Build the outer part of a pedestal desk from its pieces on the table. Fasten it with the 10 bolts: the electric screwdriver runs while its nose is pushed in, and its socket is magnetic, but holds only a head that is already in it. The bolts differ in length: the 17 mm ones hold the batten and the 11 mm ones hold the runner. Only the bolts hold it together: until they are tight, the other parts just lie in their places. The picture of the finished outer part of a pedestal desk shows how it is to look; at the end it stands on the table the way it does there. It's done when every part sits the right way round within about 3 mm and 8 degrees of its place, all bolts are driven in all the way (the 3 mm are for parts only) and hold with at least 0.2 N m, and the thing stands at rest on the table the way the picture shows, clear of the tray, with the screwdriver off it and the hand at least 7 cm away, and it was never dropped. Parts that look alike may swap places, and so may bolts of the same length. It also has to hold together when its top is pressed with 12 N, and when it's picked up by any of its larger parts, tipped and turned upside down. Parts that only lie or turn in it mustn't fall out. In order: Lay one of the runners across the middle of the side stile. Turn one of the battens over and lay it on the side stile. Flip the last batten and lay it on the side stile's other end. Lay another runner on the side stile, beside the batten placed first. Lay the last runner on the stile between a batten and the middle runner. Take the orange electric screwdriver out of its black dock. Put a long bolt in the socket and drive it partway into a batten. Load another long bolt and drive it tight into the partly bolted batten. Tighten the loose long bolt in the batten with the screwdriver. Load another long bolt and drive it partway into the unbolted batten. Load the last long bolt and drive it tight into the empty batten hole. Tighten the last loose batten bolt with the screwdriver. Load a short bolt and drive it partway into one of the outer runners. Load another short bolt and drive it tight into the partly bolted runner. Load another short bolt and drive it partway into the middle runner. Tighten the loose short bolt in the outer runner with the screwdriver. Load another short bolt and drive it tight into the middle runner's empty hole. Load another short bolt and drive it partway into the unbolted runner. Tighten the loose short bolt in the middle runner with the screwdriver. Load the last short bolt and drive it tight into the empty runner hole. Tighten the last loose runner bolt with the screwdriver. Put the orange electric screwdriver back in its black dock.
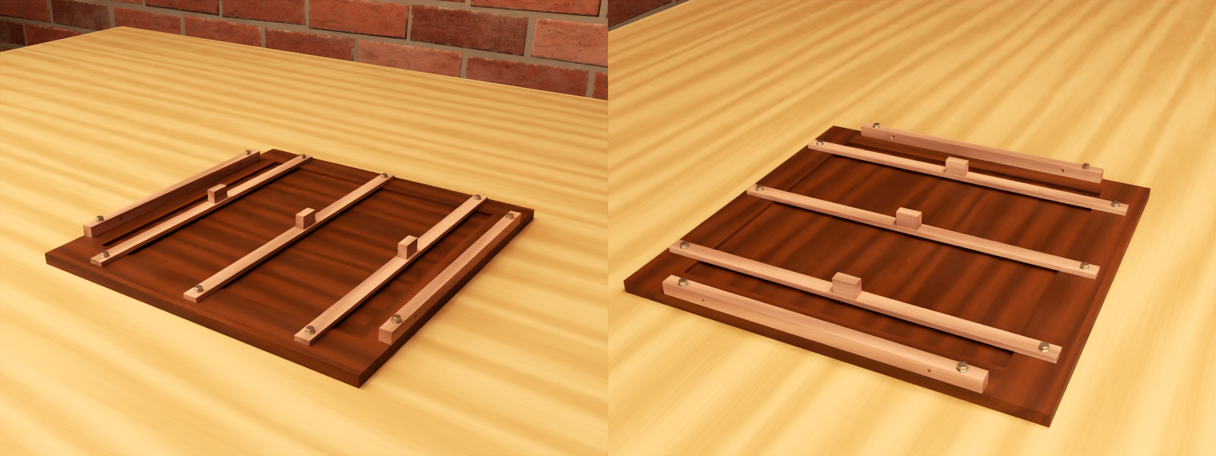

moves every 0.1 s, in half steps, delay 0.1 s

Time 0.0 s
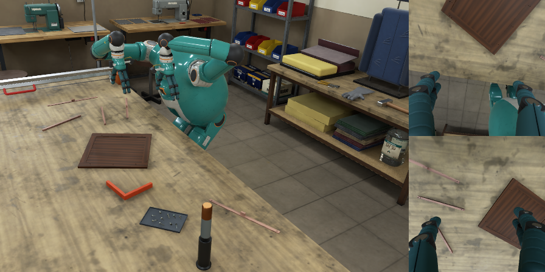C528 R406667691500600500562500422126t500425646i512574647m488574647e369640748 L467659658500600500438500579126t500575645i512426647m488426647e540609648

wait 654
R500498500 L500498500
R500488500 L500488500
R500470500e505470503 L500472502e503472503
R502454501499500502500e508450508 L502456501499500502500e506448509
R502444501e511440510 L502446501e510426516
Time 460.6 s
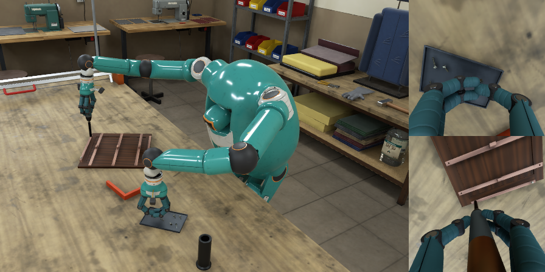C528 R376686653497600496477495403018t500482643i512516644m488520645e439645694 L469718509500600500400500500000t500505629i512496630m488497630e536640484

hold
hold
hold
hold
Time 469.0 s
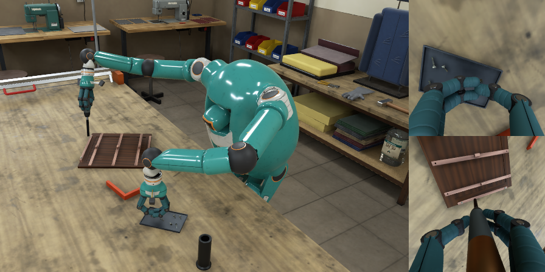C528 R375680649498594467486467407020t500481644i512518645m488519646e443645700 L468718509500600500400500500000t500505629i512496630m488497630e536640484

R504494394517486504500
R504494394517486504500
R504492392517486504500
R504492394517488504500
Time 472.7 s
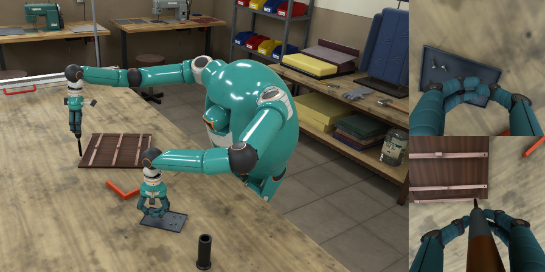C528 R378682603496600494508494400020t500481644i512518645m488519646e430645659 L468718510500600500400500500000t500505629i512496630m488497630e536641484

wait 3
R500504500
R500510500
R502512500
R502512500
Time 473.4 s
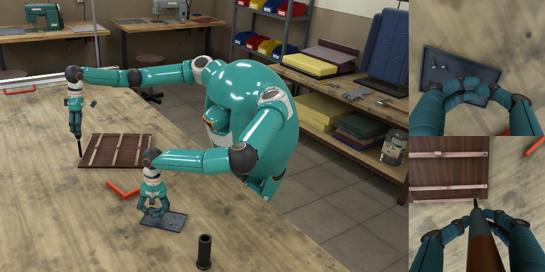C528 R378684603496600494508494400020t500481644i512518645m488519646e430646659 L468718510500600500400500500000t500505629i512496630m488497630e536641484

R500514500
R498516499 L500500500
R500520498
R502520500
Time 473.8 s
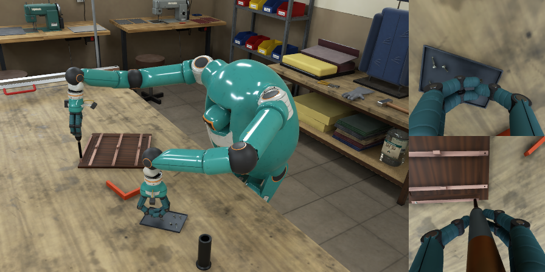C528 R378685602496600494508494400019t500481644i512518645m488518646e430646659 L469718510500600500400500500000t500505629i512496630m488497630e536640484

R502522501
R501524504
R499526504
R497528503
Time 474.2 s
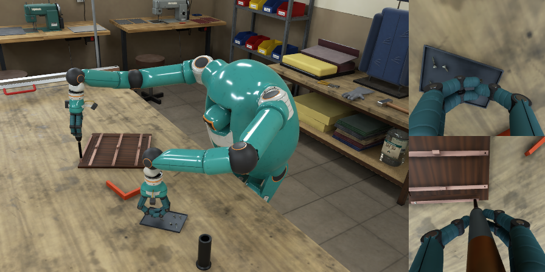C528 R379685603495600494508494400019t500481644i512518645m488519646e430647659 L469718510500600500400500500000t500505629i512496630m488497630e536641484

R496528501501500498500
hold
R500528500
hold
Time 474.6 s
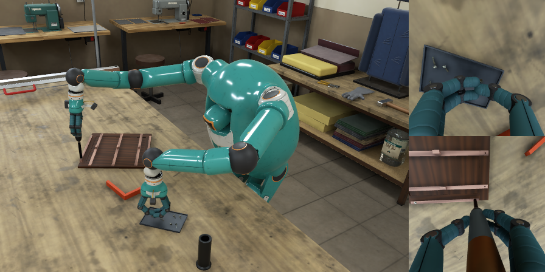C528 R378686603496600494508494400019t500481644i512518645m488519646e430647659 L469718510500600500400500500000t500505629i512496630m488497630e536641484

hold
hold
Re505524497
hold
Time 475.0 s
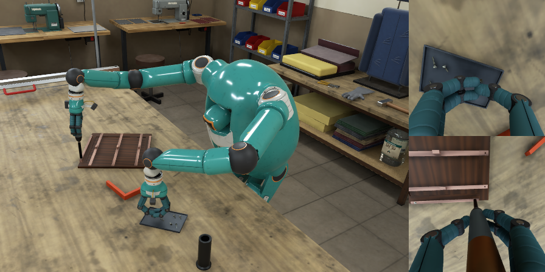C528 R378686602495600494508494400019t500481644i512518645m488518645e430647659 L469718510500600500400500500000t500505629i512496630m488497630e536641484

R498528500
hold
hold
hold
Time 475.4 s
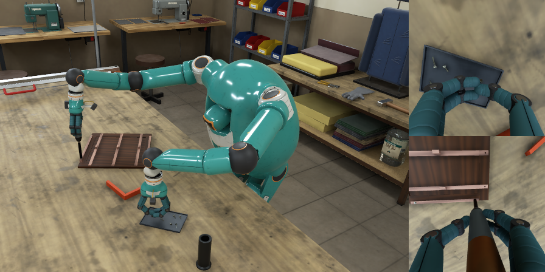C528 R378686602496600494508494400019t500481644i512518645m488518645e430648658 L469718510500600500400500500000t500505629i512496630m488497630e536641484

R500528502
hold
hold
R498530500
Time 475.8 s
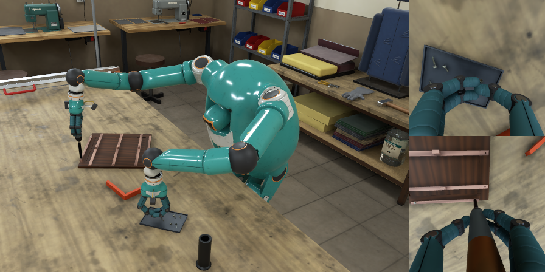C528 R378686602495600494508494400019t500481644i512518645m488519645e430648658 L469718510500600500400500500000t500505629i512496630m488497630e536641484

hold
hold
hold
hold
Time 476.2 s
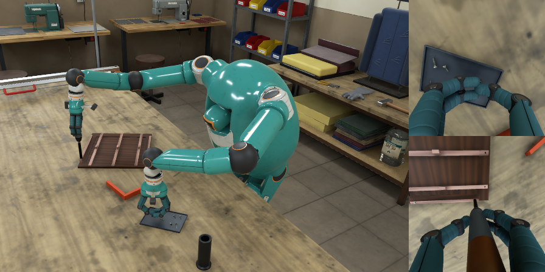C528 R378686602496600494508494401019t500481644i512518645m488519646e430648658 L469718510500600500400500500000t500505629i512496630m488497630e536641484

hold
hold
hold
hold
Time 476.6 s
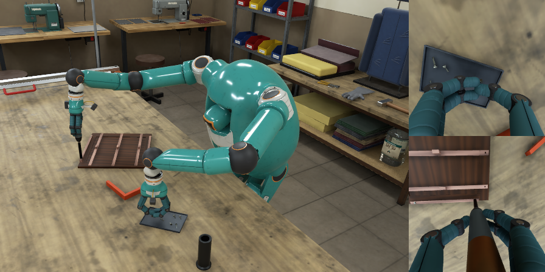C528 R378686602496600494508494400019t500481644i512518645m488519645e430648658 L469718510500600500400500500000t500505629i512496630m488497630e536641484

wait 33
R499522502
R499510502
R494506510495500495500
R487506522485500489500
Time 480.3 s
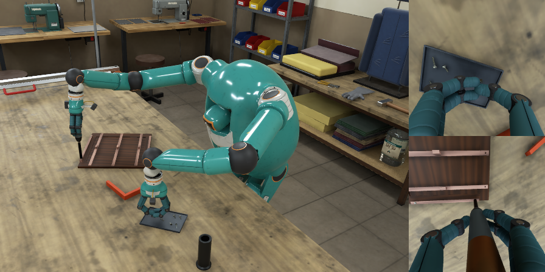C528 R378686603496600494508494400019t500481644i512518645m488519646e430648658 L469718510500600500400500500000t500505629i512496630m488497630e536641484

R482510533478500485500
R479514538473500484500
R479518538473500484500
R481520538473500484500
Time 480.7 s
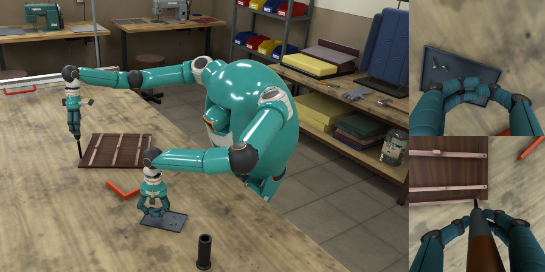C528 R375686608506598478507478403019t500482644i512518645m488519646e430648662 L468717509500600500400500500000t500505629i512496630m488497630e536640484

R482518533478502485500
R484518527482500486500
R490510517490500492500
R495500512
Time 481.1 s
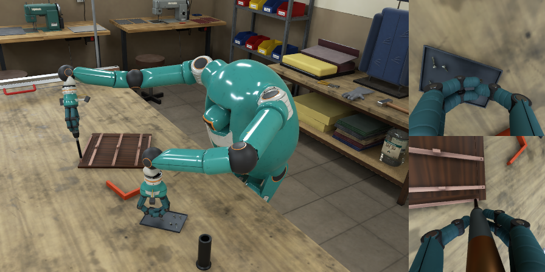C528 R371688614516591461503460408019t500482644i512518645m488519646e430648663 L468718510500600500400500500000t500505629i512496630m488497630e536640484

R498490507509500502500
R499480502520500507500
R500468494534500514500
R502458493548500519500
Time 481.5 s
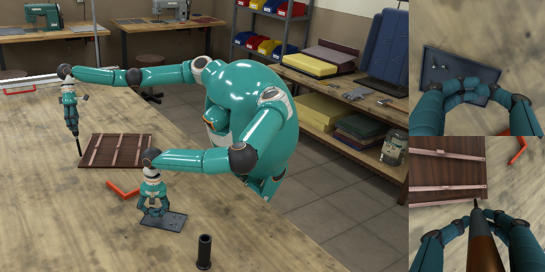C528 R371685616514594469504468405019t500481644i512518645m488519646e430644662 L468718510500600500400500500000t500505629i512496630m488497630e536640484

R502460493548500519500
R502470493537500516500
R501484496521500509500
hold
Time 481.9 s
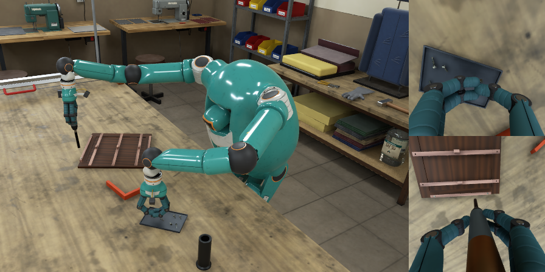C528 R371678615501600499506499400019t500482644i512518645m488519646e429639657 L468718509500600500400500500000t500505629i512496630m488497630e536640484

R500498500
hold
hold
hold
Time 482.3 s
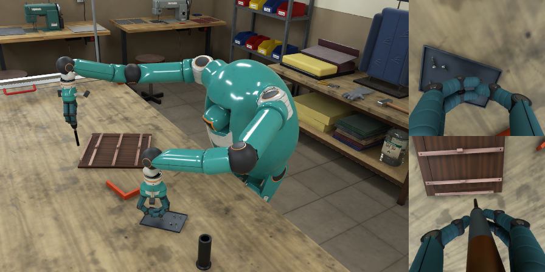C528 R370677615500600500506500400019t500482644i512518645m488519646e429639657 L468718509500600500400500500000t500505629i512496630m488497630e536640484

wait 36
Rt500528486
hold
hold
hold
hold
hold
R500494500 L500490500
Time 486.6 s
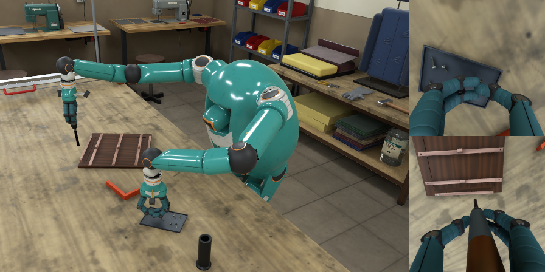C528 R370677615501600500506500400019t500481644i512518645m488519646e429639657 L468718510500600500400500500000t500505629i512496630m488497630e536640484

R500486500 L500474502
R500482500 L500452500
R502482500 L502434500
R502486500 L502436500
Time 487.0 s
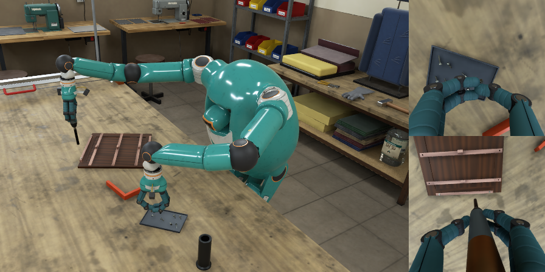C528 R371675615501600500506500400019t500481644i512518645m488519646e428638656 L468708510500600500400500500000t500505629i512496630m488497630e537636483

R500492500 L500450500
L500474500
L500490500
hold
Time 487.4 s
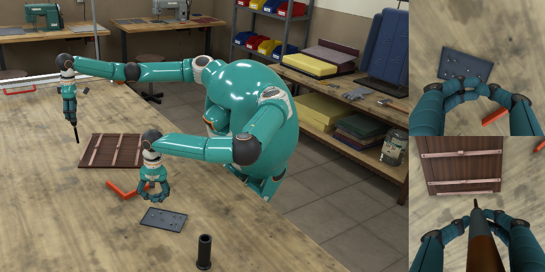C528 R370674615501600500506500400019t500481644i512518645m488519646e428637656 L468701510500600500400500500000t500505629i512496630m488497630e537632482

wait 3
B500501500
L500500500 B500506500
B500513500
B500521500
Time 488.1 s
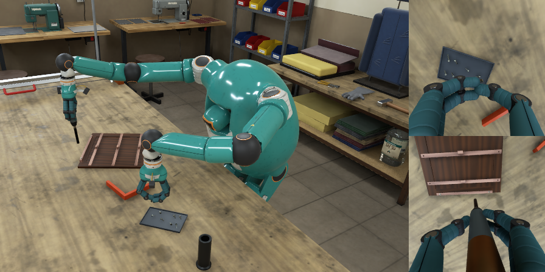C528 R371674614501600500506500400019t500481644i512518645m488519646e429637655 L469701509500600500400500500000t500505629i512496630m488497630e538632481

B499527500
B499528500
B500525500
B500519500
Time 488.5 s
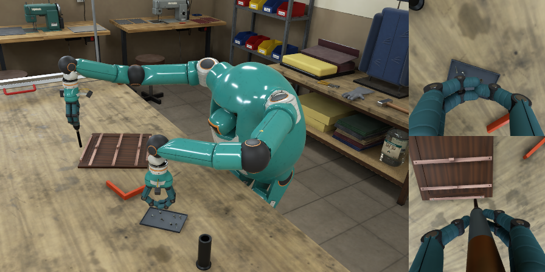C528 R378674604501600500506500400019t500482644i512518645m488519646e436637644 L476701498500600500400500500000t500505629i512496630m488497630e545632470

B500510500
hold
R499498504500500500500
hold
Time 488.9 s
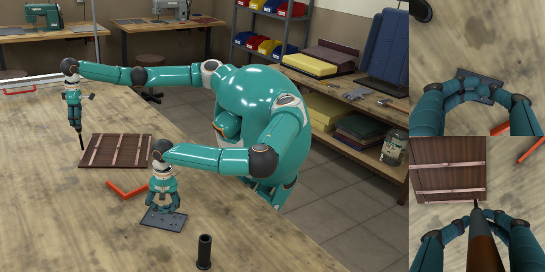C528 R380674601501600500506500400019t500482644i512518645m488519646e438637642 L478701495500600500400500500000t500505629i512496630m488497630e547632468

hold
hold
R500498500
hold
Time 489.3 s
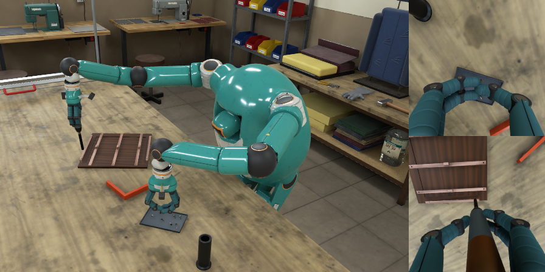C528 R380674601501600500506500400019t500481644i512518645m488519646e437637642 L478701495500600500400500500000t500505629i512496630m488497630e546632468

hold
hold
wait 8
R504498499 L500496502
R517498494496498499500e501504522 L499482504499504502500
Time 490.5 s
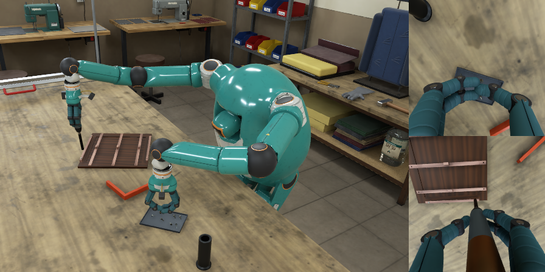C528 R380674601501600500506500400019t500481644i512518645m488519646e437637642 L478701495500600500400500500000t500505629i512496630m488497630e546632468

R536498487490494500500e503506545 L498460509497510505500
R561496479482490500500e507508568 L501430514496514507500
R584492473477486500500e512504580 L500406518495518512500
R601494467474486496500 L500400525495524512500
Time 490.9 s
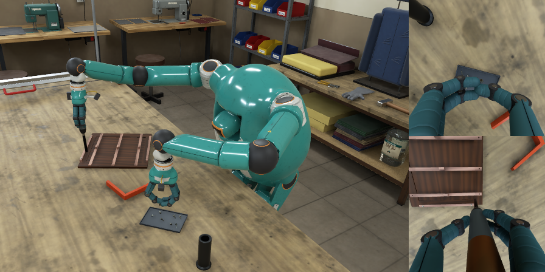C528 R387673598500600493510493401019t500482644i512518645m488519646e438639651 L477692497496600498400496506000t500505629i512496630m488497630e547628468

R604492462474486494500 L497396528495526514500
R602498462474484494500 L498400532494530516500
R600500463472484495500e518526547 L499402535493536520500
R602498464471484493500 L497410544494544524500
